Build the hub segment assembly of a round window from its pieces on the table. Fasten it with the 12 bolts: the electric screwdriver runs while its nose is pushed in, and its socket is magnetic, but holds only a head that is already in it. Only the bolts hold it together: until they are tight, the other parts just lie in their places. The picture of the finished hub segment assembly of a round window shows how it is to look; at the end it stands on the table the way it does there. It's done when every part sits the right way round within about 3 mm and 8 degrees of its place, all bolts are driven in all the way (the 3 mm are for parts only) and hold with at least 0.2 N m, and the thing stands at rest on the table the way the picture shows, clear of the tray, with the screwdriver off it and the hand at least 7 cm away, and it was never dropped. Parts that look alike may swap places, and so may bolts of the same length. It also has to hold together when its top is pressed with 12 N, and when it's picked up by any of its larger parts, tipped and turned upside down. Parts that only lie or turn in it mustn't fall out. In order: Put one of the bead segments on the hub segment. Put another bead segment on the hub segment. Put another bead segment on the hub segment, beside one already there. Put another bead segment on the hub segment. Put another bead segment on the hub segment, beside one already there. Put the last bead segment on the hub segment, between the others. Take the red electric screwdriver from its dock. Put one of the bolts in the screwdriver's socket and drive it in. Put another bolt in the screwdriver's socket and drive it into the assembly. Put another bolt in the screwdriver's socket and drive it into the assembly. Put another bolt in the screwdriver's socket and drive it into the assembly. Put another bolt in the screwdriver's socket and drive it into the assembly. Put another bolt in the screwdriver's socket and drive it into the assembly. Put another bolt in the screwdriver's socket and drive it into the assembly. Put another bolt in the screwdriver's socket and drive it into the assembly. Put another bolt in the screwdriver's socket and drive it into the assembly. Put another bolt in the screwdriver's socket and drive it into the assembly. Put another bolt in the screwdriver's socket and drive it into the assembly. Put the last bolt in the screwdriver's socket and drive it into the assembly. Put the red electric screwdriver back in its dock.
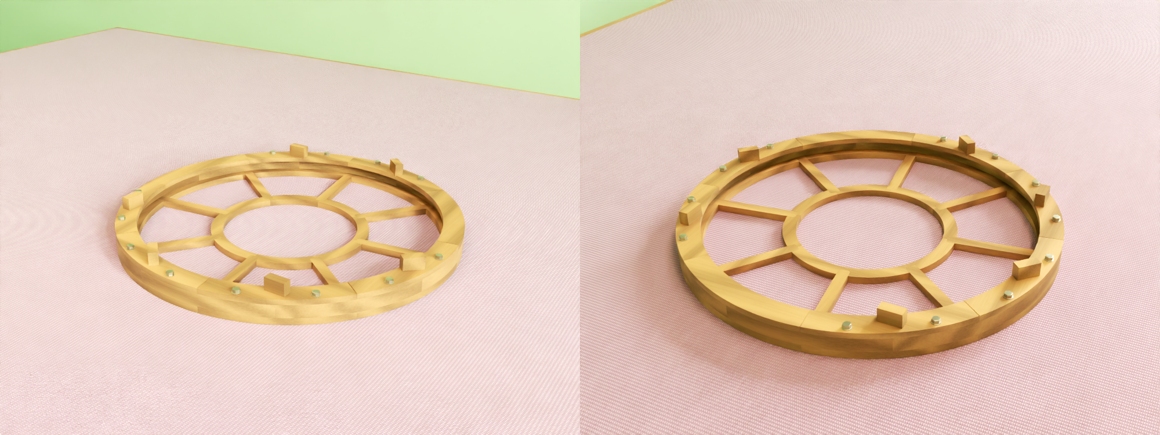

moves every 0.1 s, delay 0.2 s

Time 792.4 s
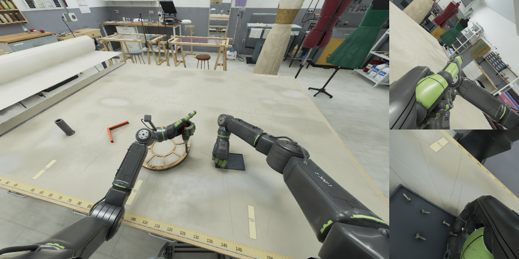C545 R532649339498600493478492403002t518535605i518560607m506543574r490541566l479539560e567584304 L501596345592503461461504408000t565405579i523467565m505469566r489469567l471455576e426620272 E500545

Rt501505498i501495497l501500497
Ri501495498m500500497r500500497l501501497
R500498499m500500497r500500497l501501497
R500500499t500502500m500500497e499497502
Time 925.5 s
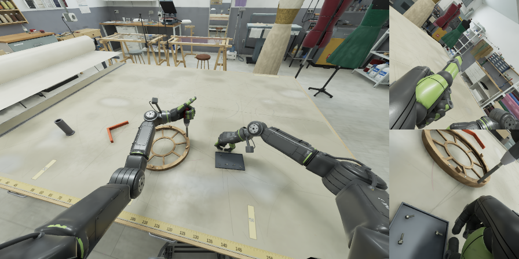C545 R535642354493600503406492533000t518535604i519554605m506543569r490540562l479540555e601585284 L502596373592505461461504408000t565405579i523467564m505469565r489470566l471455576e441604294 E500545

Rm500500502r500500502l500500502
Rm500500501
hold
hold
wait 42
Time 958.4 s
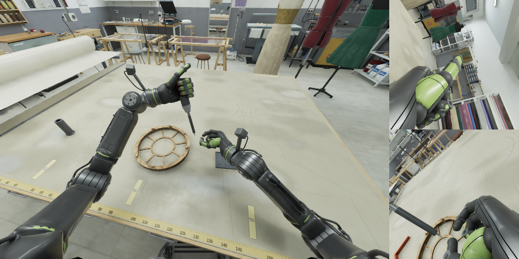C545 R503599338410527534540519589004t518533606i518561607m506543574r490540566l479539559e588618256 L498546352586465463456484412000t565405579i523467564m505469565r489470565l471455575e415601292 E500545

hold
hold
hold
hold
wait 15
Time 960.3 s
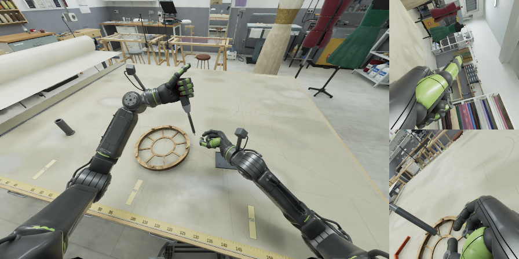C545 R503599338410527534540519589004t518533606i518561607m506543574r490540566l479539559e588618256 L498546352586465463456484412000t565405579i523467564m505469565r489470565l471455575e415601292 E500545

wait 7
R502501499500501497500t500501500i500499500 L500501502501499501500
R505506498498503491500t500504499i500497499m500500499r500500498l500501499 L499507510503498503500
R509513496495505485500t500506497i500495498m500500497r500500497l501500497 L498514519506496505500
R512519495493508479500t500506497i501494497l501501497 L496521528509493508500
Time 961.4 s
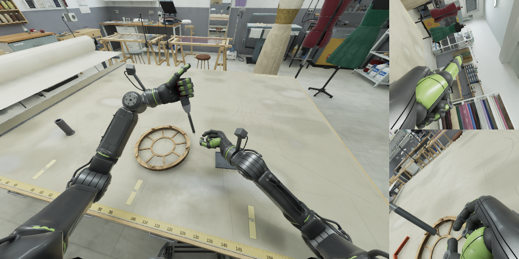C545 R504600338411529535541519589004t518533606i518561607m506543574r490540566l479539559e588618256 L498547353586466463456484412000t565405579i523467564m505469565r489470565l471455575e415601292 E500545

R514522495491510475500t500505498i501496498m500500497r500500497 L496525533511492509500
R515522496489510474500i500497499m500500497r500500497l500500498 L496526533510492509500
R515523496487510475500t500495503i499504503m500500502r500500502l500500502e485495525 L498526529508493509500
R515525496486510475500m500500502r500500502l500499503 L498524523506494507500
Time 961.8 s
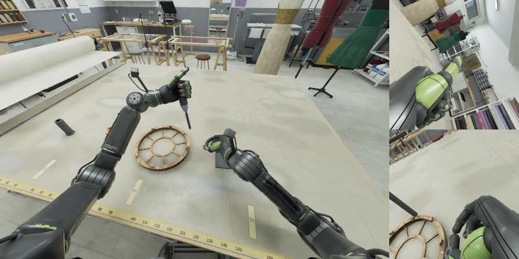C545 R510609337428557540556514582000t518540603i519555605m506543571r490540563l479540556e585617261 L497557365592479468465492407000t565405579i523467564m505469565r489470565l471455575e419600294 E500545

R515526496486509477500 L498522519505495506500
R514525497487508481500m500500502r500500502l500500502 L498522518504496505500
R513523498488508483500m500500502 L498521518504496505500
R513522498488507485500m500500502 L498521518504496506500
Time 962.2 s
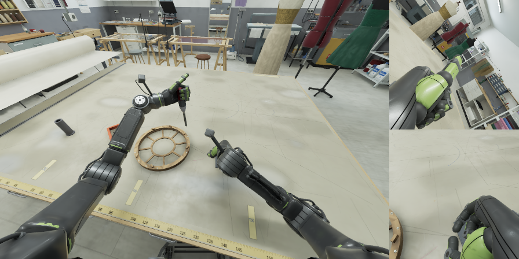C545 R517621335459585533571506571001t518535606i518559608m506543572r490540564l479539558e578616270 L496569377596492474474498403000t565405579i523467564m505469565r489470565l471455575e423598296 E500545

R508517500491504489500e475512495 L497519515504496505500
R507514499493504491500e449531468 L498515509503497504500
R509515495492505492500e454525469 L499512505502498503500
R509514494493504492500e476510485 L499509503
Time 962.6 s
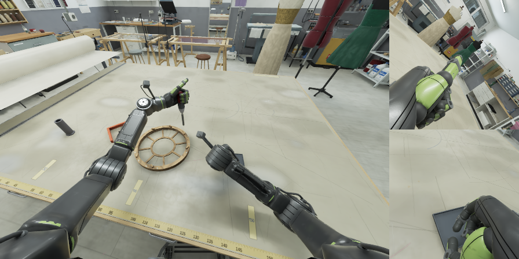C545 R523631335482596520578502563002t518535606i518559608m506543574r490540566l479539559e571618272 L495580385598499479479502402000t565405579i523467564m505469565r489470565l471455575e427597298 E500545

R510516498493504492500e480506491 L500514503501499502500
R512521499490505490500e473506490 L501519502
R510517498492505491500e477503493 L500517500
R504508497496502495500 L500507499
